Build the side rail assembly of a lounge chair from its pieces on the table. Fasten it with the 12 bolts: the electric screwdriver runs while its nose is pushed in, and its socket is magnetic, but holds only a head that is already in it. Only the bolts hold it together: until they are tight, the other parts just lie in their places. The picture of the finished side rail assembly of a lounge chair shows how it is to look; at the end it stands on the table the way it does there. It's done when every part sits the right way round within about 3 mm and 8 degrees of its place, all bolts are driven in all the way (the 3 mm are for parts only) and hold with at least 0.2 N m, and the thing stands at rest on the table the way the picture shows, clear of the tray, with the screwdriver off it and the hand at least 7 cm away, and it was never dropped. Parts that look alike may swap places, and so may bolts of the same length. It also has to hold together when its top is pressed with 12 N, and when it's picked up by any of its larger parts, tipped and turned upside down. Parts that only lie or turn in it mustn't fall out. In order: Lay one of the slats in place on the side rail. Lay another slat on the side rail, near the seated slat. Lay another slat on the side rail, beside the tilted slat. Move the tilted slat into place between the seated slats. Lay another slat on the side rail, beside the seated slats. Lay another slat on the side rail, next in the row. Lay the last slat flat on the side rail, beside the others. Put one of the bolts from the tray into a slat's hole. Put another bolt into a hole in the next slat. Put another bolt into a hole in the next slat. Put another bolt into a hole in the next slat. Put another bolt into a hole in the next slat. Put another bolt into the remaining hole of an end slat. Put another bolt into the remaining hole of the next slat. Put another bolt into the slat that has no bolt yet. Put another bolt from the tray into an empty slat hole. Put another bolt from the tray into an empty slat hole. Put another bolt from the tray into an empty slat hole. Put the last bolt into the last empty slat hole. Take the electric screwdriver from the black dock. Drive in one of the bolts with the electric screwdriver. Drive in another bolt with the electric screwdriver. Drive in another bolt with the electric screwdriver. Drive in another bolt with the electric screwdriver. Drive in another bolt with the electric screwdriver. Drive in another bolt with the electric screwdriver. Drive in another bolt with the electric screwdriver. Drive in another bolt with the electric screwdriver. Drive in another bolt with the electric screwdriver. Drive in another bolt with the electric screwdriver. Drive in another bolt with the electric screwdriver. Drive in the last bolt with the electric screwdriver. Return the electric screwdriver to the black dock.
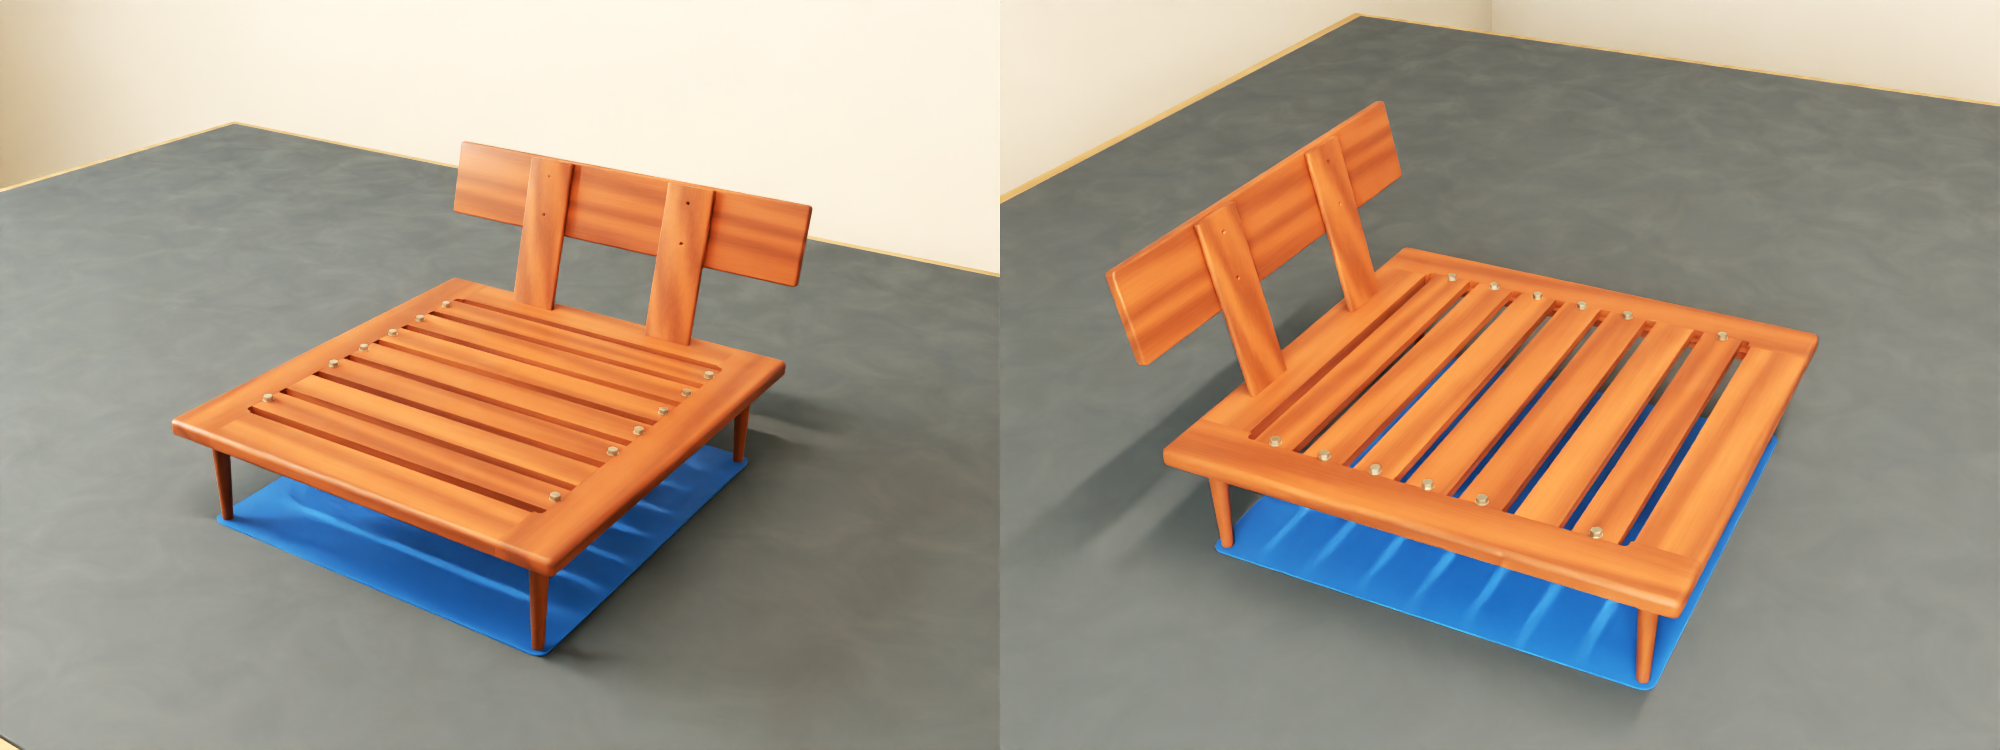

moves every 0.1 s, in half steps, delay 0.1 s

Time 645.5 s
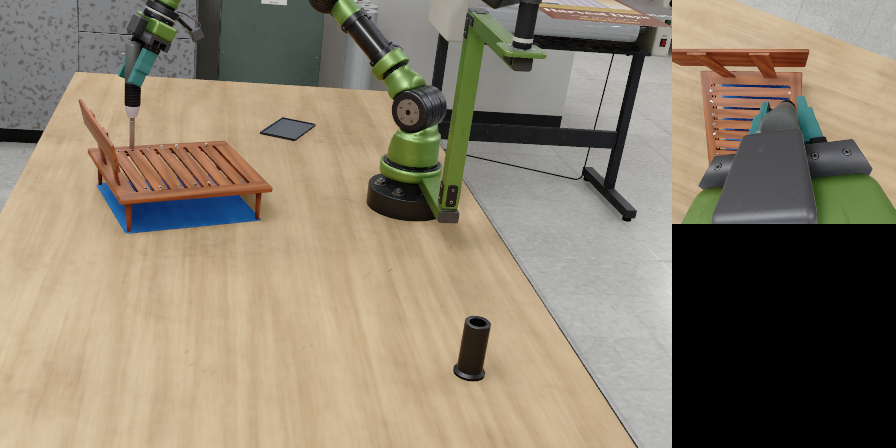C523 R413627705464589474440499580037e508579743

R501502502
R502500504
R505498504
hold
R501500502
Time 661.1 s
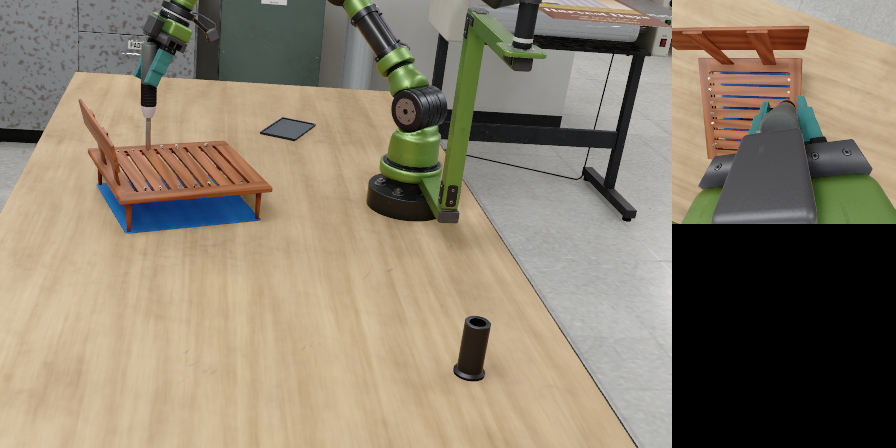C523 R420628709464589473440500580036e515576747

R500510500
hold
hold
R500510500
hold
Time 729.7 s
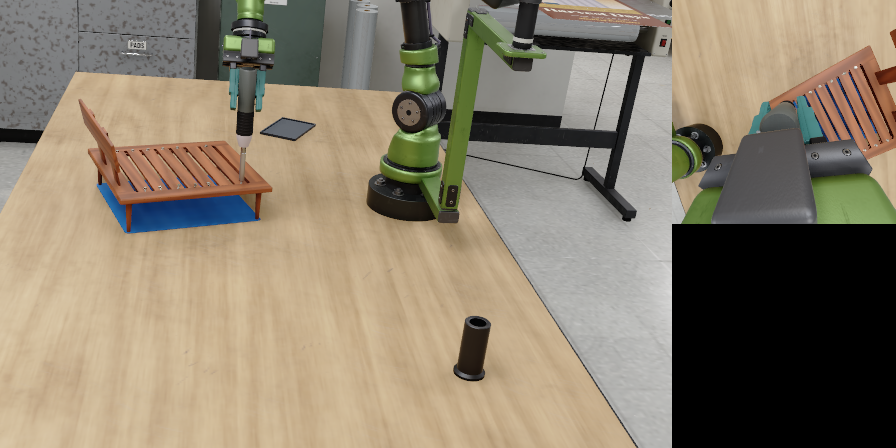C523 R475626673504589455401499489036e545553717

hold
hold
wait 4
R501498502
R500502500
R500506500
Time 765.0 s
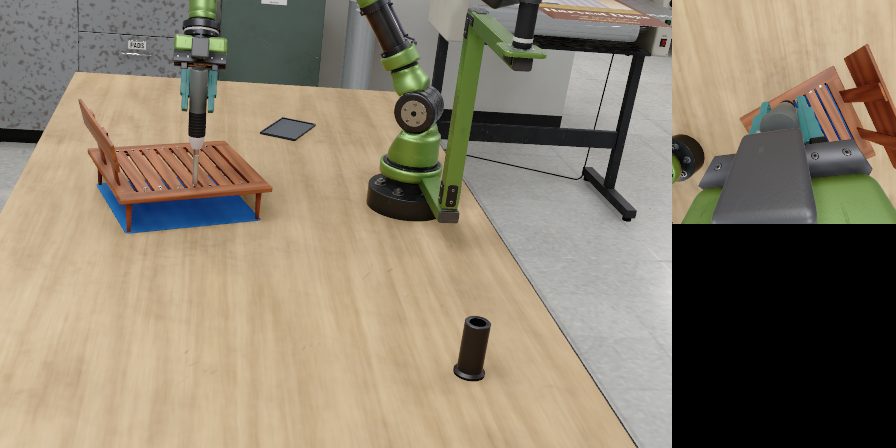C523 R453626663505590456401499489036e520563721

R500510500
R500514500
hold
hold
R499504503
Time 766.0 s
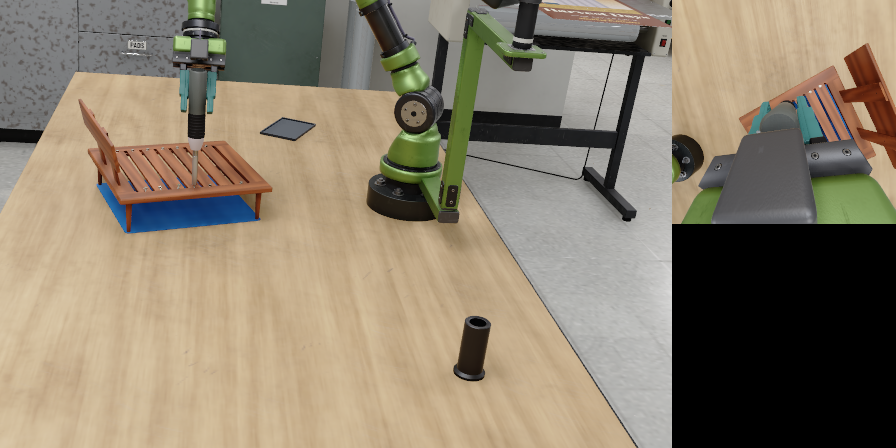C523 R453626663505590456401500489036e520563721

R499494503
hold
hold
R500498500
hold
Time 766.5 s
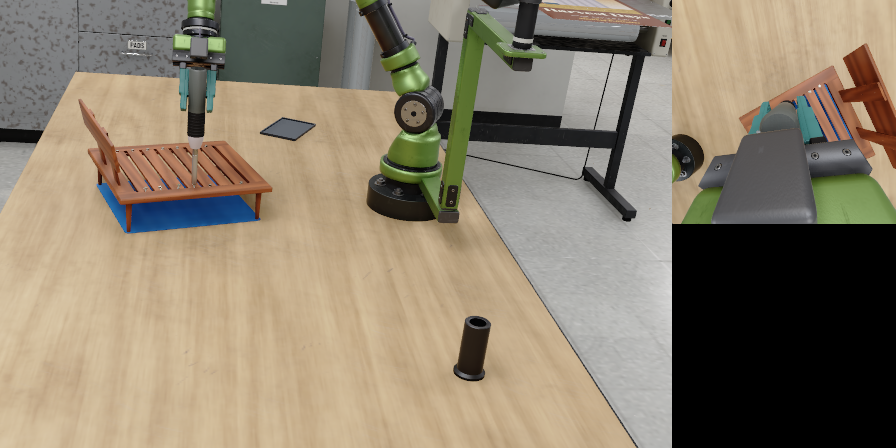C523 R453626663505589456401500489036e520563722

hold
hold
hold
R500504500
R500508500
R500508500
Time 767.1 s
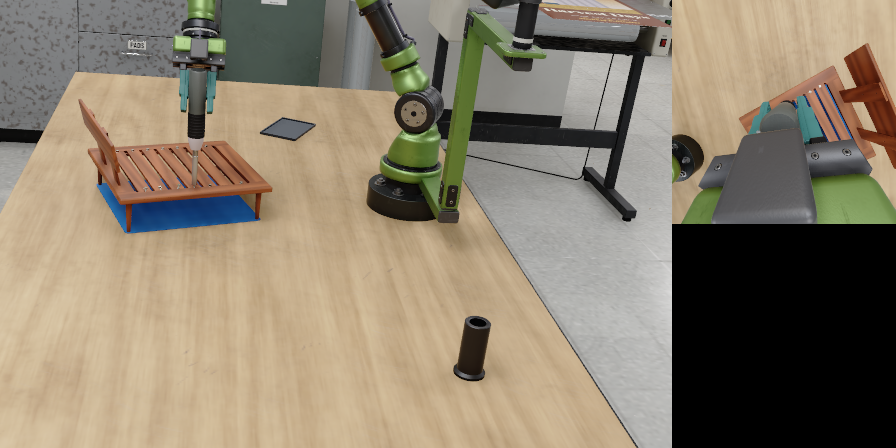C523 R453626663505589456401500489036e519563722

R501510502
R501510502
R500510500
R498510501
hold
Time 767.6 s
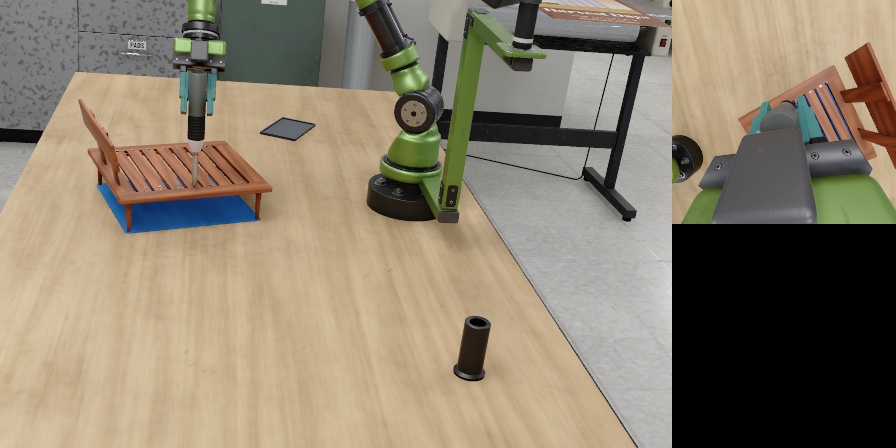C523 R453627663505589456401500489036e519563722

hold
hold
hold
hold
hold
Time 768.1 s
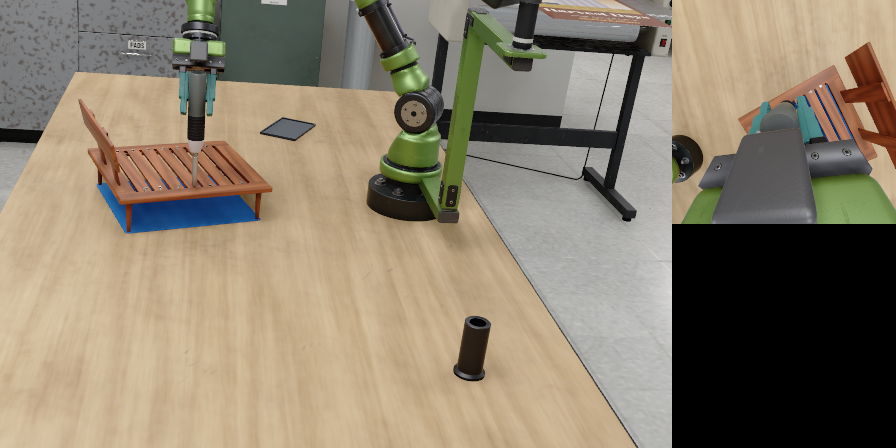C523 R453627663505589455401500489036e519563722

hold
hold
hold
hold
R501508502
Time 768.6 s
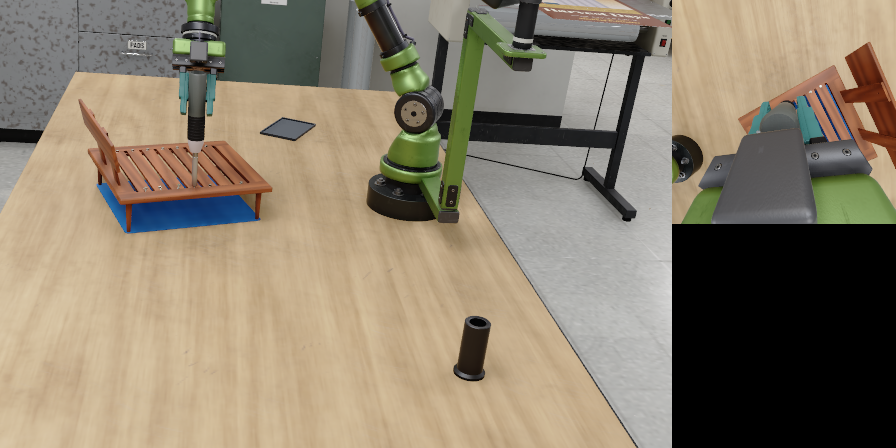C523 R453628663505589455401500489036e519563722

hold
R501508502
R501510502
hold
hold
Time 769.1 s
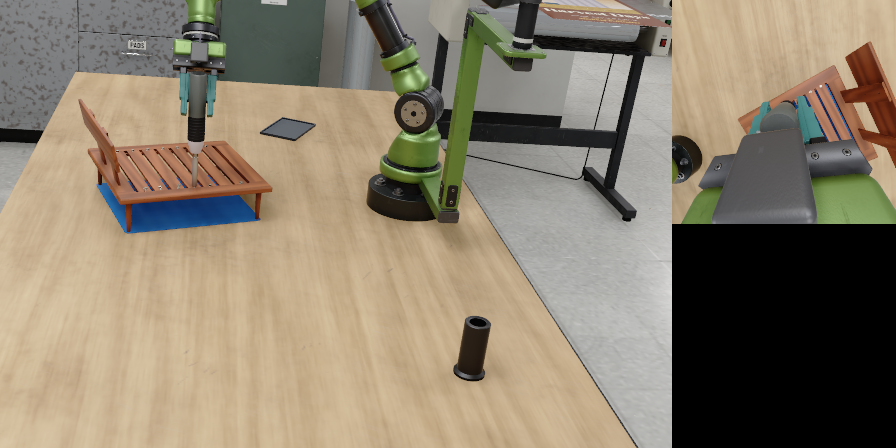C523 R453628663505589455401499489036e519563722

hold
hold
R502510499
hold
R500508500
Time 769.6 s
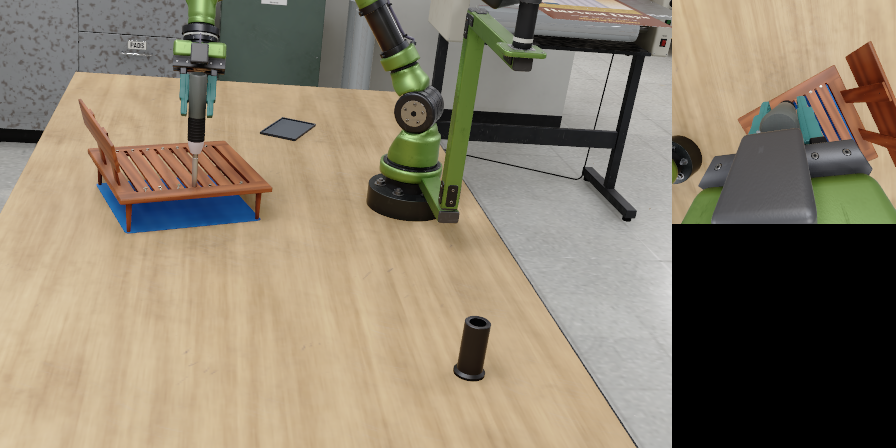C523 R453628663504589456401499489036e519563722

hold
hold
hold
hold
R501508502
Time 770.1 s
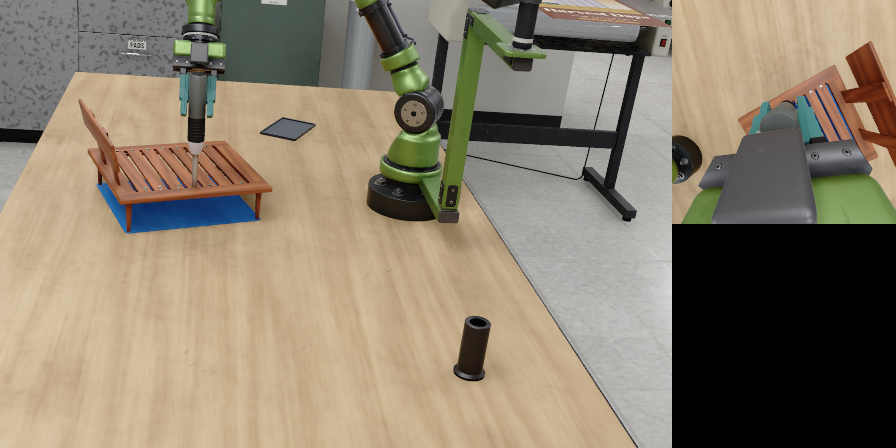C523 R453628663505589456401499488036e519563722

R501510502
hold
hold
hold
hold
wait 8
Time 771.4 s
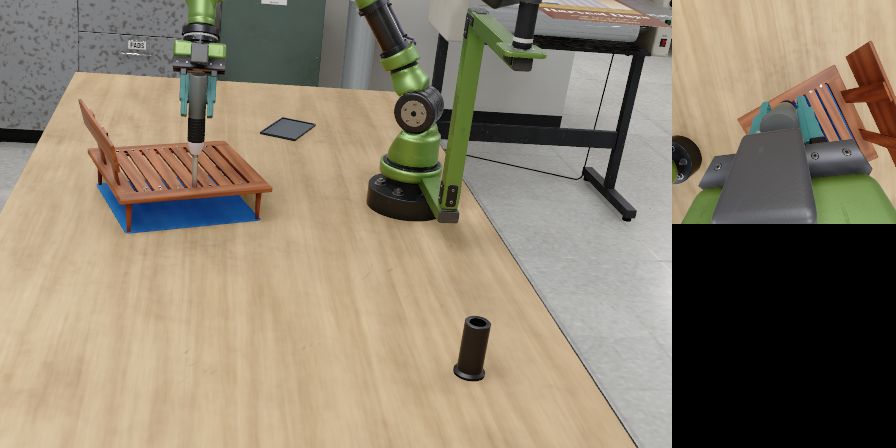C523 R453628663504589455401499489036e519563722

hold
hold
hold
hold
hold
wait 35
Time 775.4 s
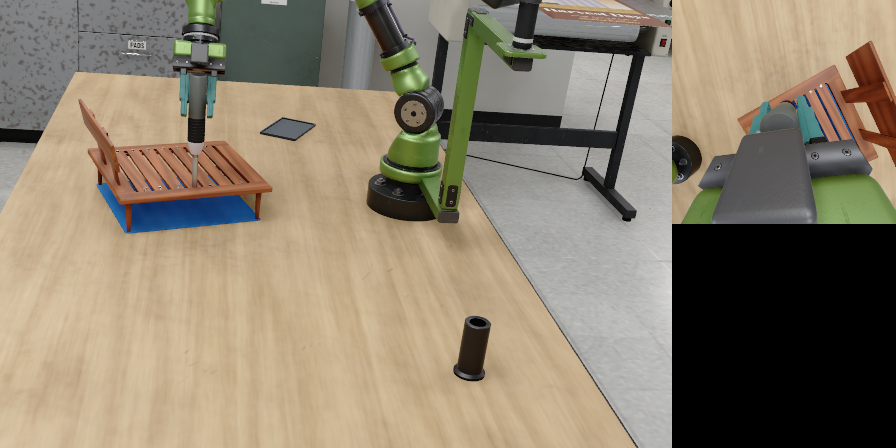C523 R453628663504589455401499489036e519563722

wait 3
R501504502
R501494502
R498482501
R496472497
R490462494
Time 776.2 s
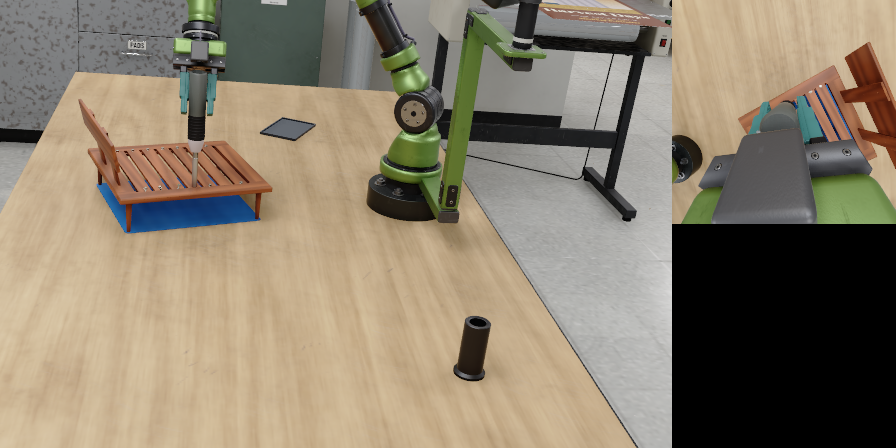C523 R453626663505589456401500489036e520563721

R476474488
R468488485
R471494488
R482494491
R491496496
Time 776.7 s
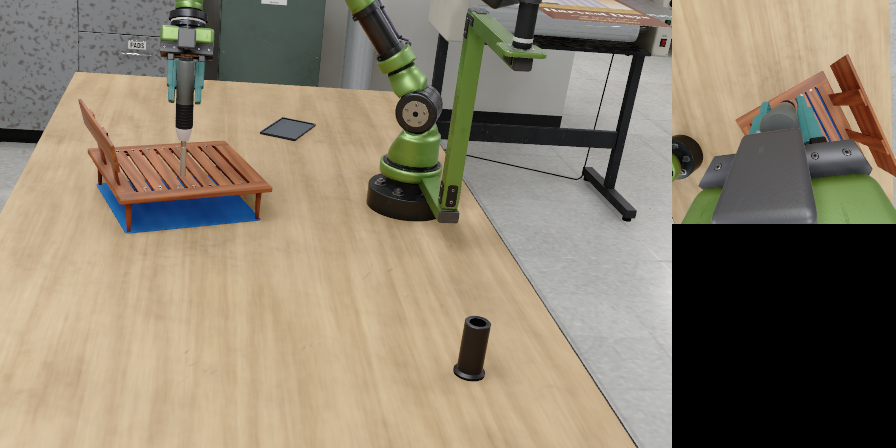C523 R446621660505590456401500489036e514567719

hold
hold
hold
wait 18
R500502500
R501510502
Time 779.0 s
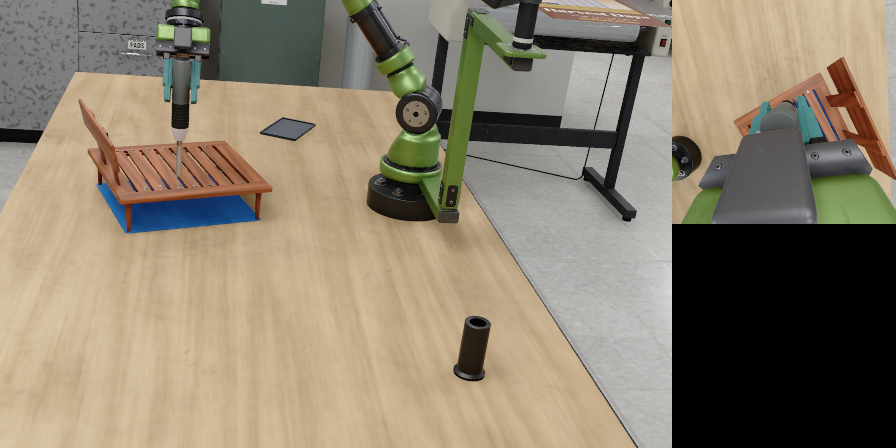C523 R446621660504590456401499489036e513567719

R501518502
R502518499
R500514500
R500508500
R501504502
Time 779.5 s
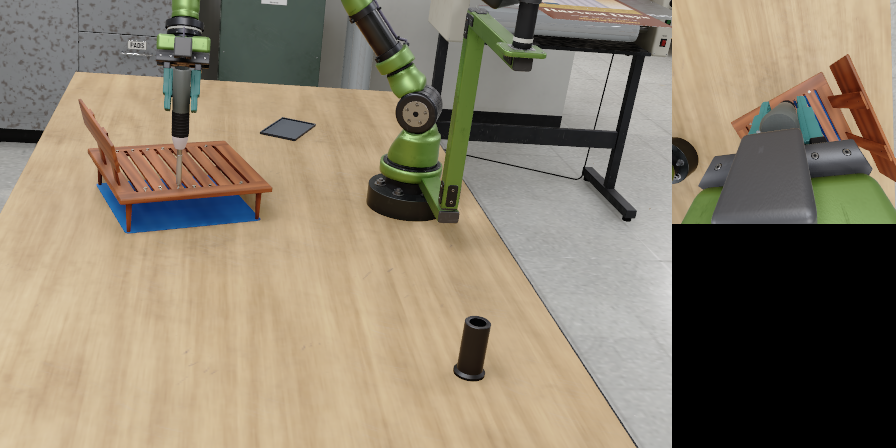C523 R446626660505590456401500489036e513567719

R500504500
R500506500
R499510498
R499512498
R497512499
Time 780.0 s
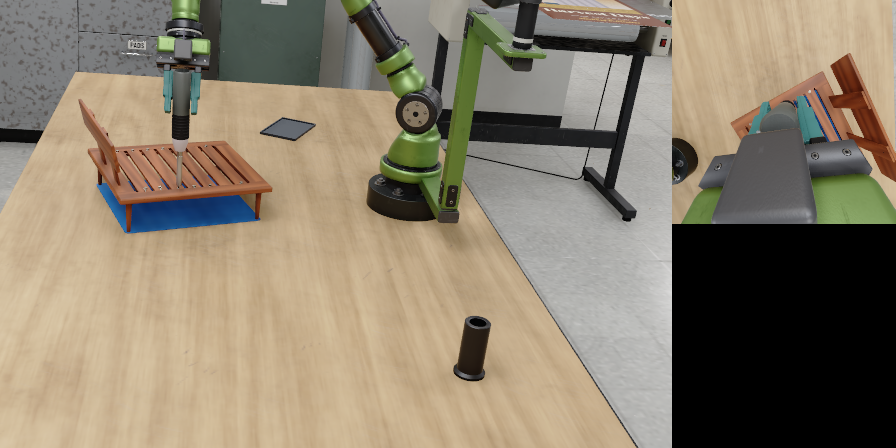C523 R446627660505590456401500489036e513568719

R497512499
hold
R499512498
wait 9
R499506498
R499500498
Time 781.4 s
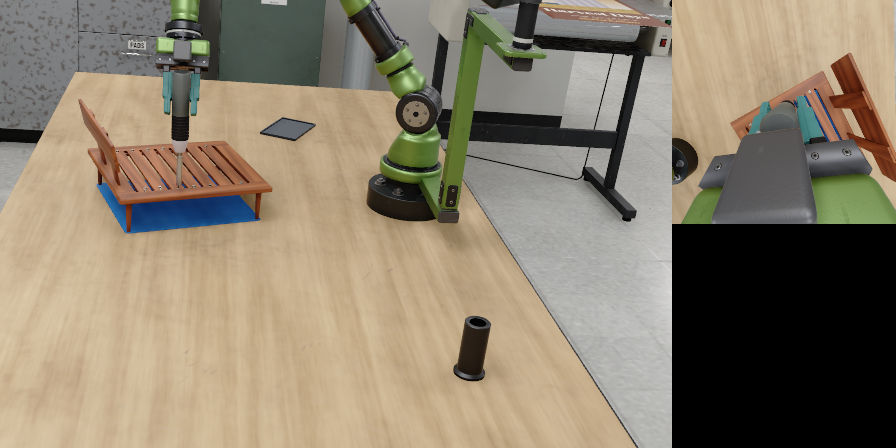C523 R446627660505590456401500489036e512568719

R499496498
R499498498
R499498498
R500498500
hold
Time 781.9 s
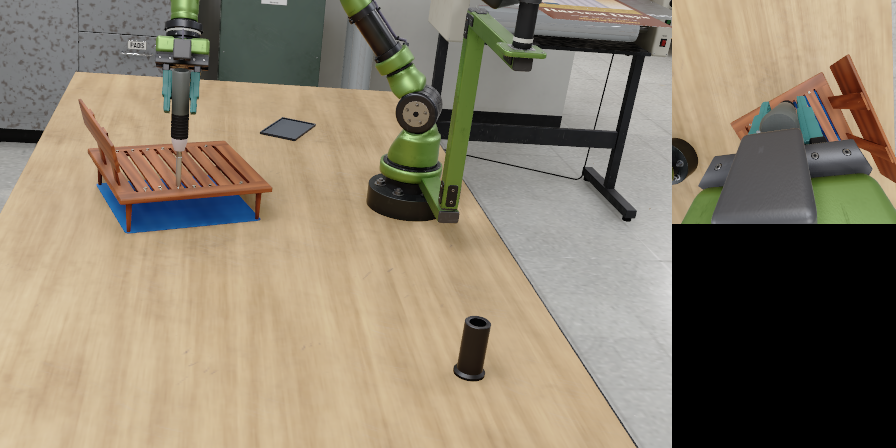C523 R446626659505590456401500489036e513568719

hold
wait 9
R500502500
R500506500
R500508500
R501510502
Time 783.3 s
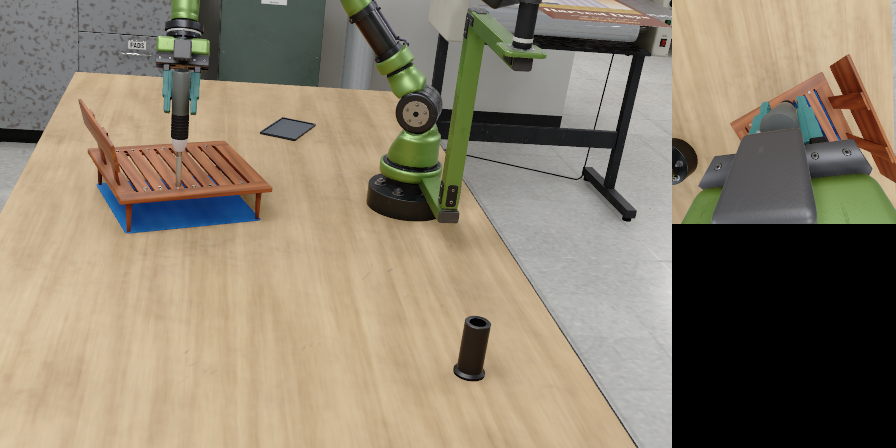C523 R446626659504590456401499489036e513568719

R502512499
R502512499
hold
R501510502
hold
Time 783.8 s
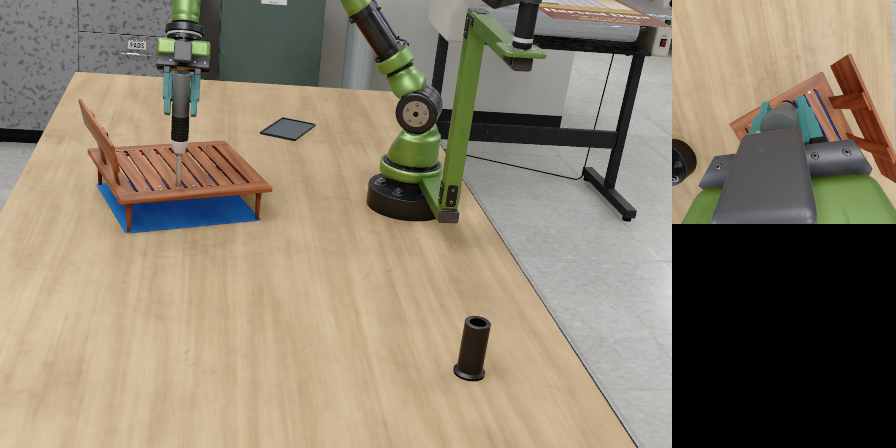C523 R446627659504590456401499489036e513568719

hold
hold
hold
hold
hold
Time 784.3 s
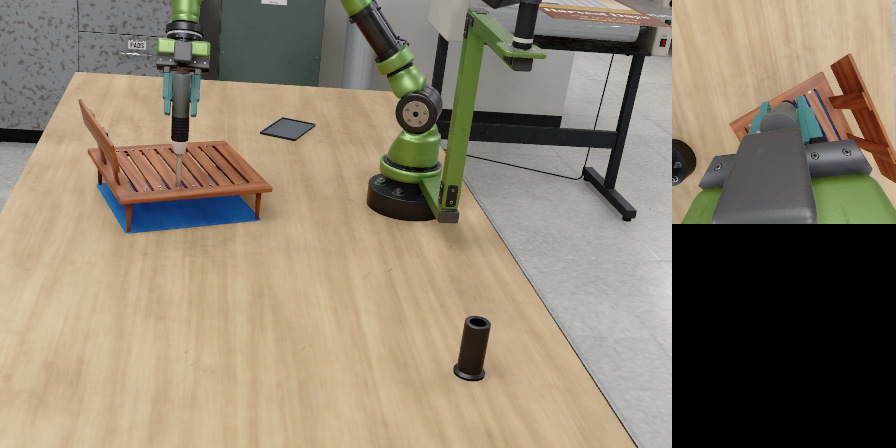C523 R446627660504590456401499489036e513568719

hold
hold
hold
hold
hold
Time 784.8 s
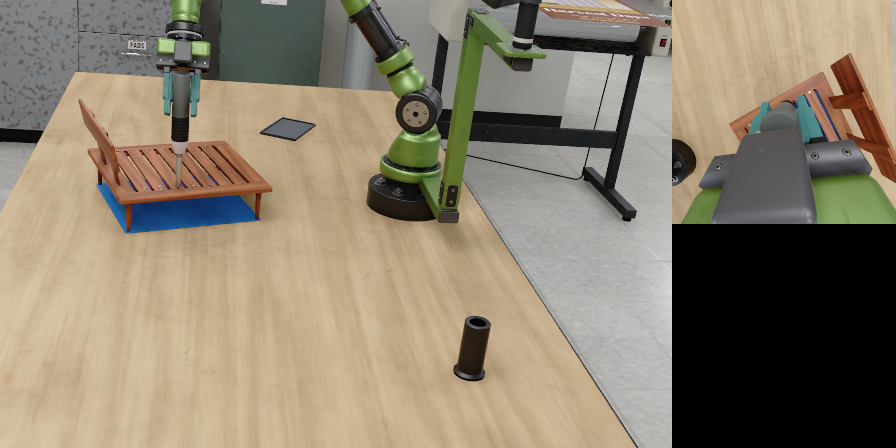C523 R446627660504590456401499489036e513568719

hold
hold
hold
hold
hold
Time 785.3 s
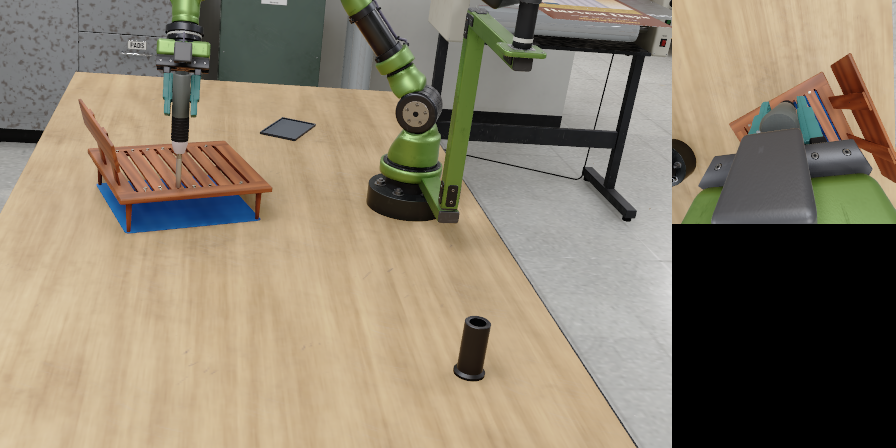C523 R446628660504590456401499489036e513568719

R500508500
hold
R500510500
hold
hold
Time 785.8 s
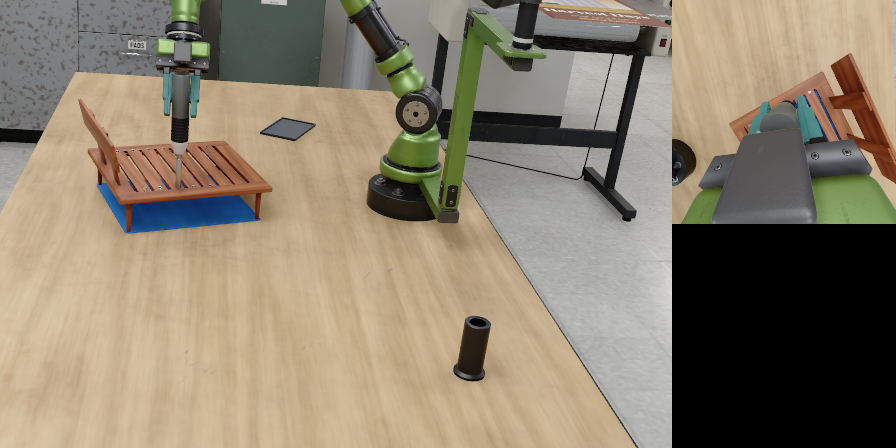C523 R446628659504590456401499489036e512568719

R500510500
hold
hold
hold
R500510500
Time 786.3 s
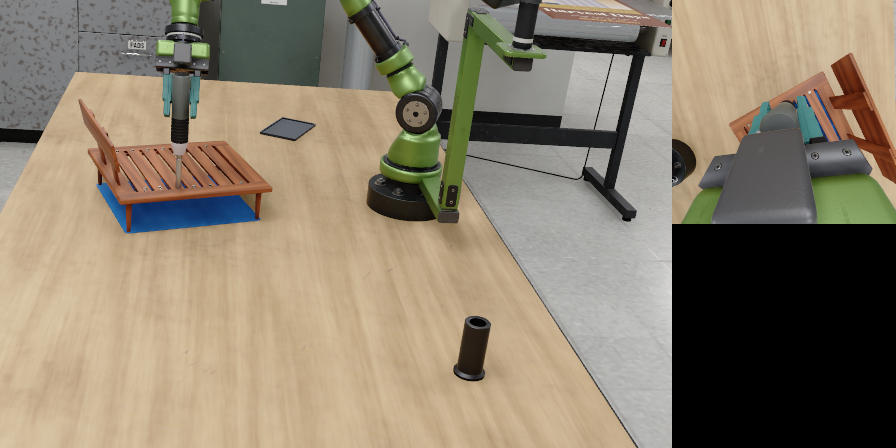C523 R446628659504590456401499489036e512568719

hold
hold
hold
R502510499
hold
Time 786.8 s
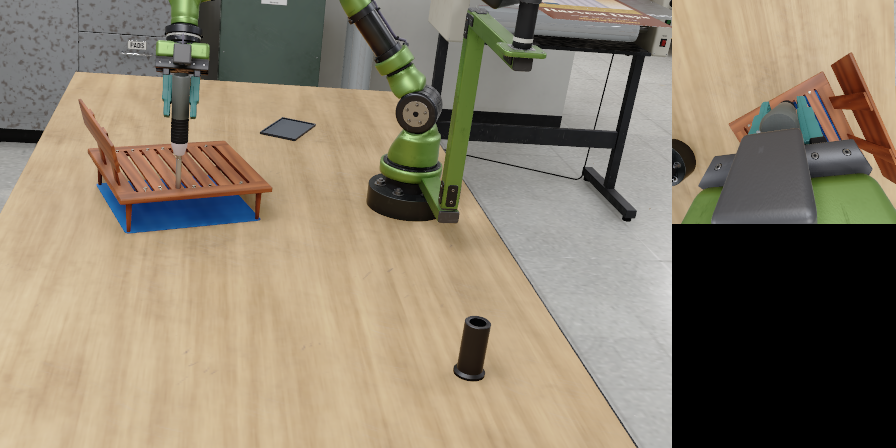C523 R446628660504590456401499489036e512568719

hold
hold
hold
hold
R502510499
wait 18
R500498500
R499482498
R498474496
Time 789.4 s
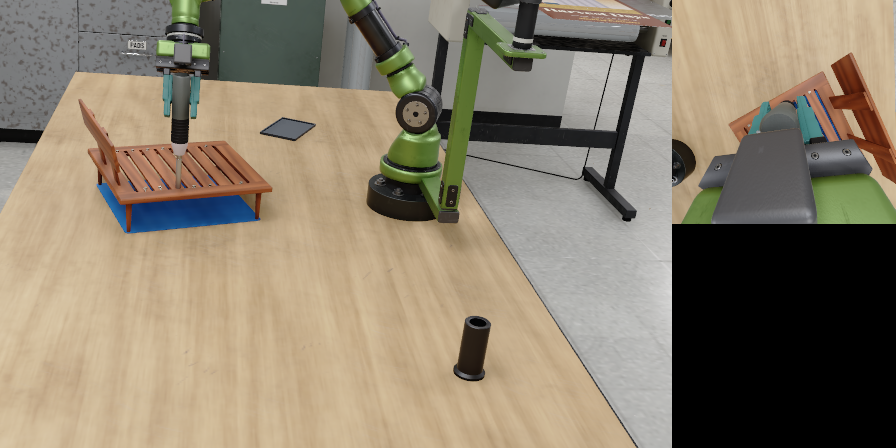C523 R446627659504590456401499489036e512568719

R493464495
R478472489
R464486482
R467494483
R476496488
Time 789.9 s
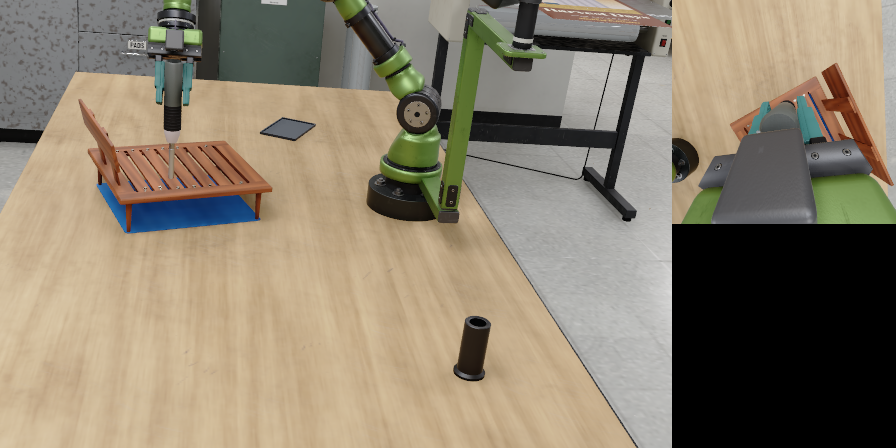C523 R440622656505590456401500489036e507572715

hold
hold
R500498500
hold
hold
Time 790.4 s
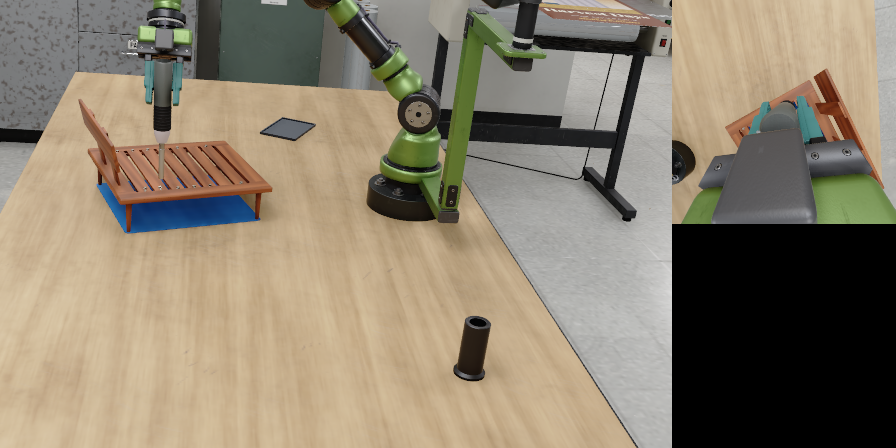C523 R438622655505590456401500489036e506573714

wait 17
R499504503
R500512504
R500516504
R501514502
R499510498
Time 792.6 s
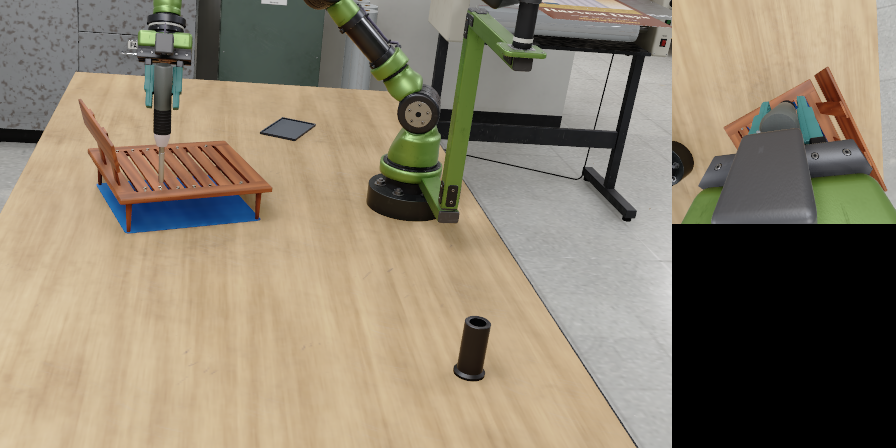C523 R438624656504590456401499489036e506573715

R499506498
R497504499
R497504499
R499508498
R499514498
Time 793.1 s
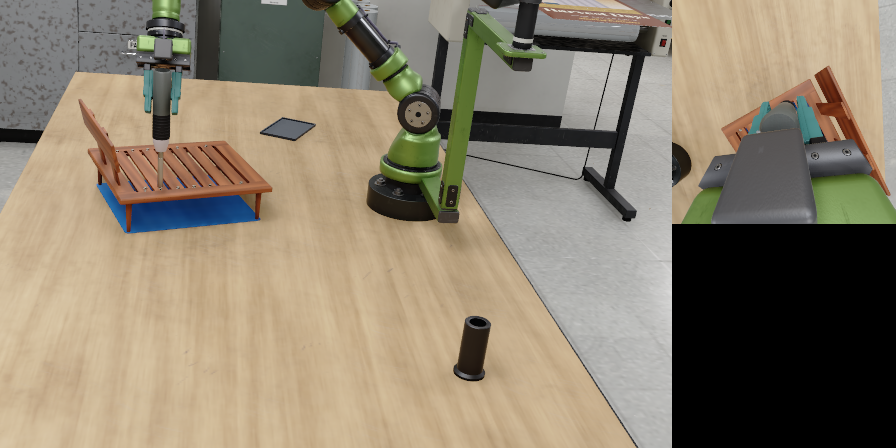C523 R438626655505590456401500489036e505574715

R499514498
R499512498
R501508502
R504504503
R505500504
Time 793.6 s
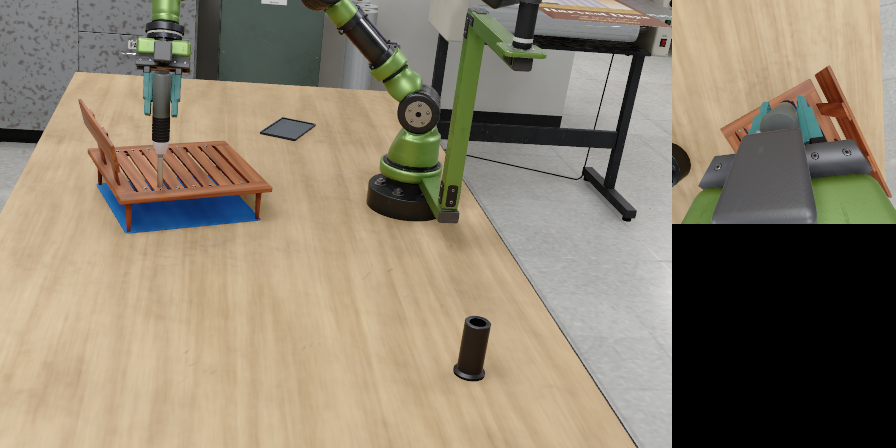C523 R438627656504590456401499489036e505574715

R506498504
R506498504
hold
R501496502
hold
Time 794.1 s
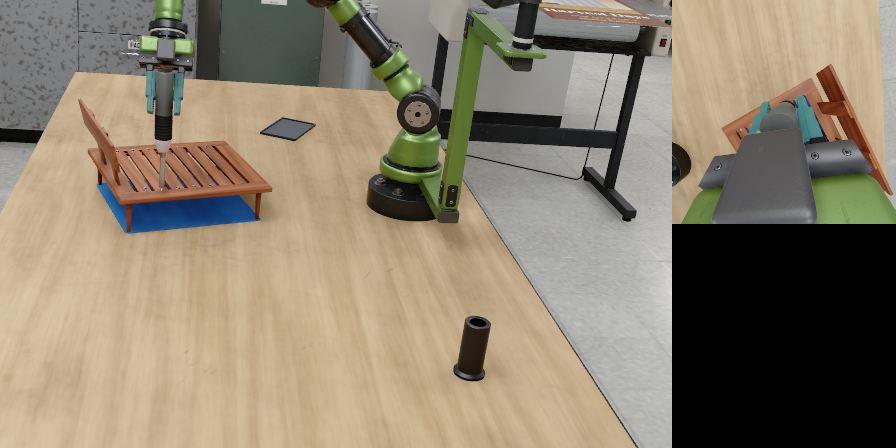C523 R439626656504590456401499489036e506573716

hold
R500498500
hold
hold
hold
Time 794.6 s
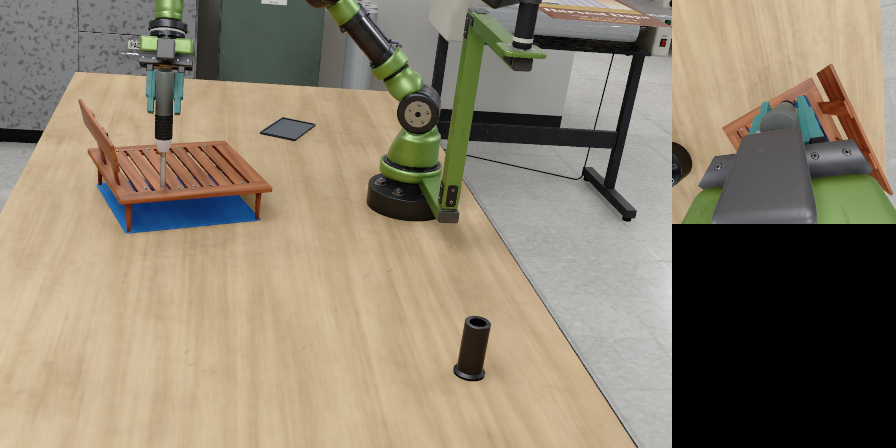C523 R439626656505590456401500489036e506573716

hold
R498500501
R497502499
R497508499
R498510501
R500510500
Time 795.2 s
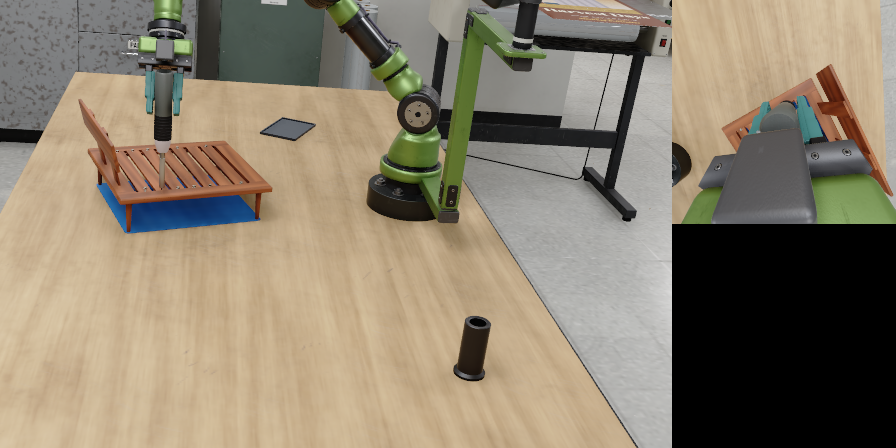C523 R438627656505589456401500489036e506573716

R500512500
R500512500
hold
hold
R501510502
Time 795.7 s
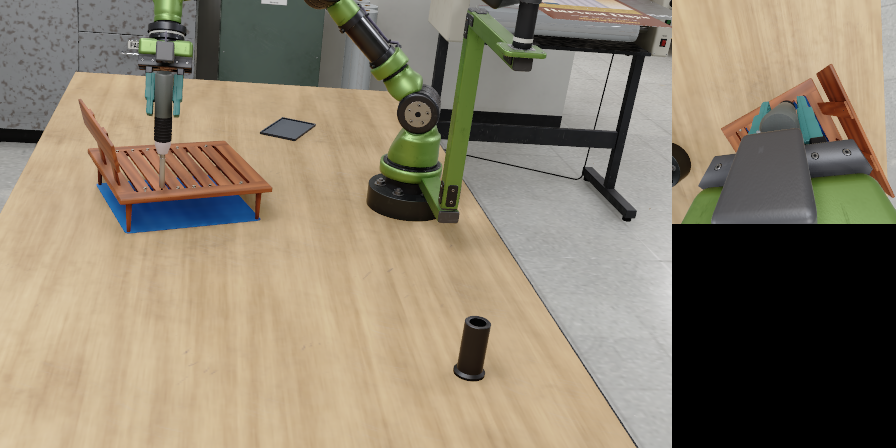C523 R438627656505590456401500489036e506573716

hold
hold
hold
hold
hold
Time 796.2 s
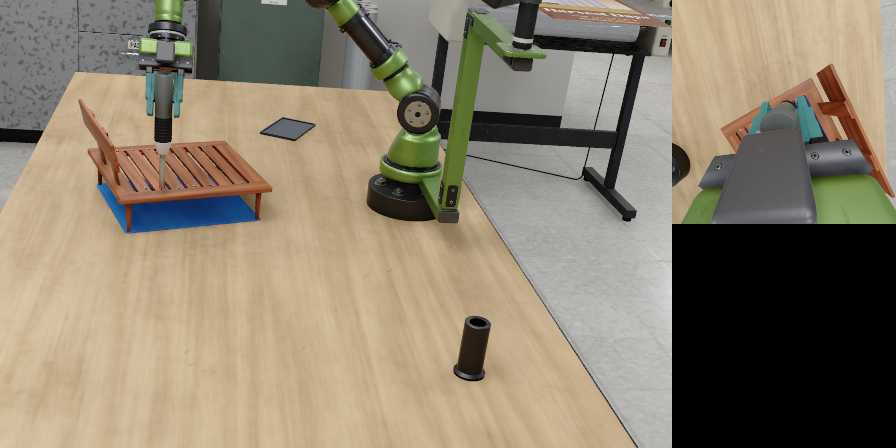C523 R439627656504589456401499489036e506573716

hold
hold
hold
hold
hold
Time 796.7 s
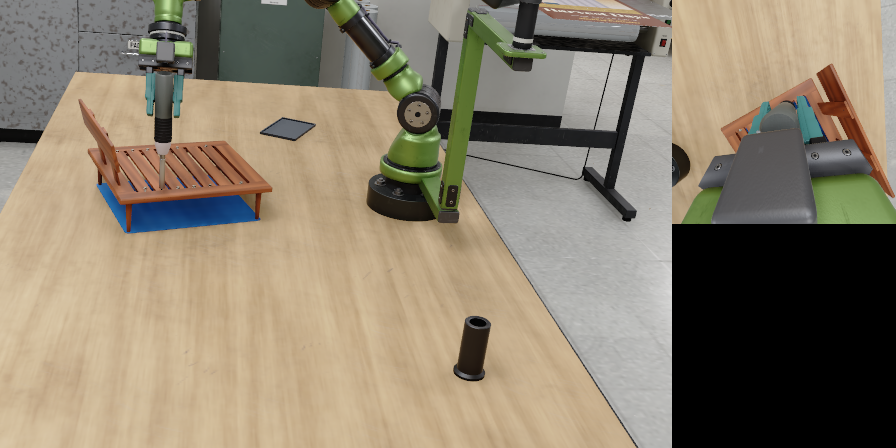C523 R439627656504589456401499489036e506573716

R500508500
hold
hold
hold
hold
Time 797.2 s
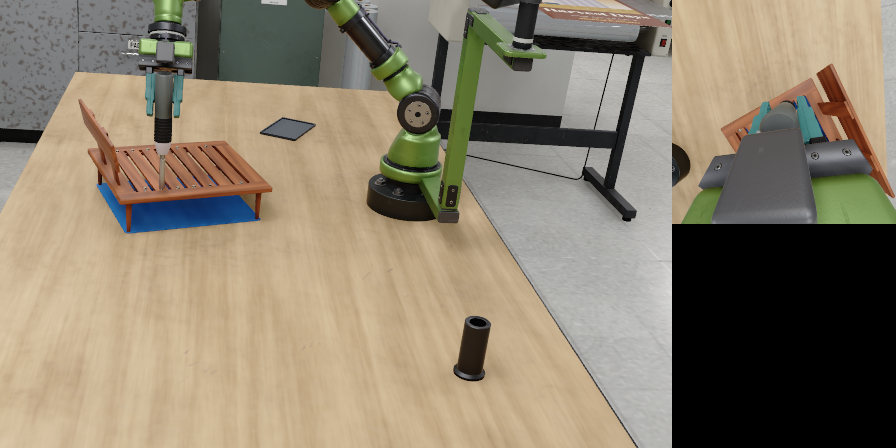C523 R439628656504590456401499489036e506573716

R502510499
hold
hold
R500508500
hold
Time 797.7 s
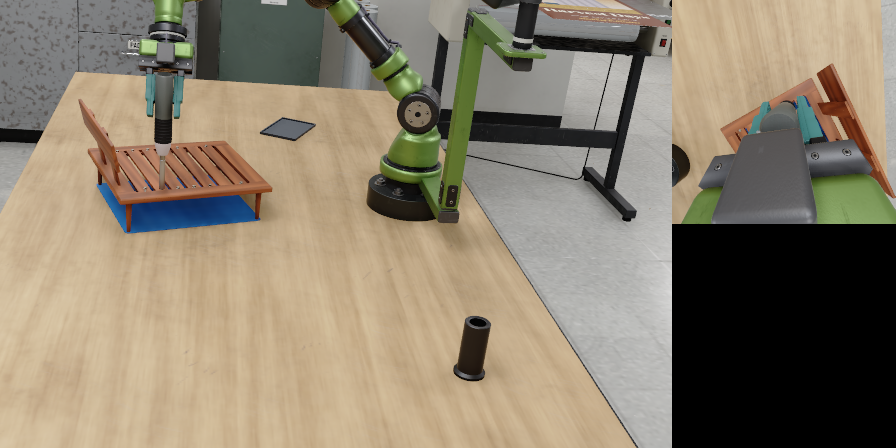C523 R439628656504590456401499489036e506573716

hold
R501510502
hold
hold
R500510500
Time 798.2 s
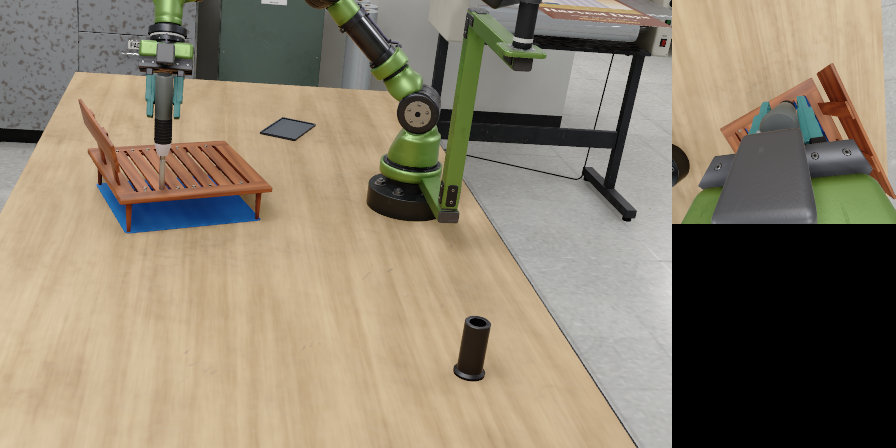C523 R439628656504589456401499489036e506573716

hold
R500510500
hold
R500512500
hold
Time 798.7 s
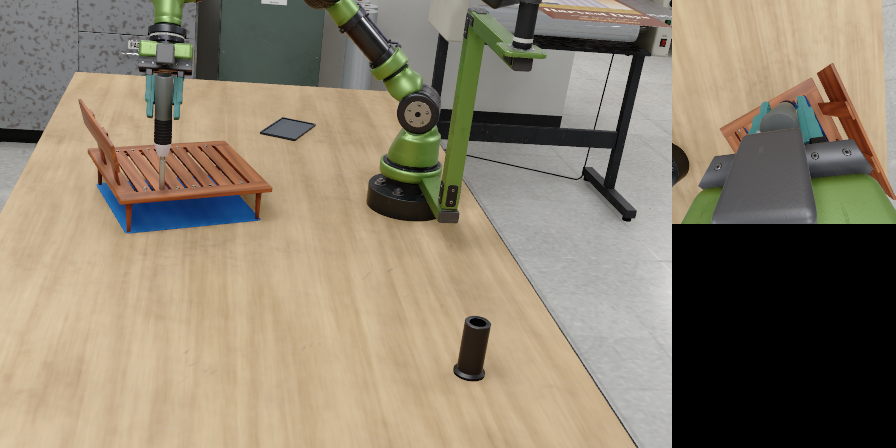C523 R439628656504590456401499489036e506573716

hold
hold
hold
R502512499
hold
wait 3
